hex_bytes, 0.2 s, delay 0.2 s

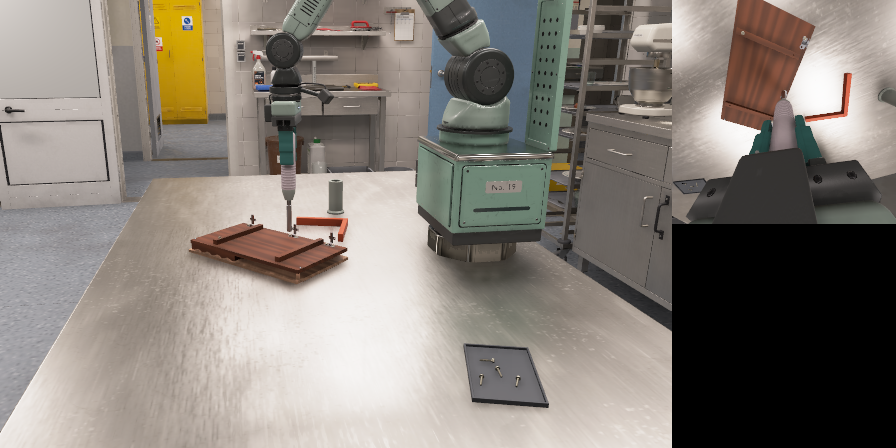R -103 235 1274, 1 100 0, 9 0 100, 32. Camera 443, 0 29 96, 100 0 0

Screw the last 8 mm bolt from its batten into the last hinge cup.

7FE80C812800800800FEA
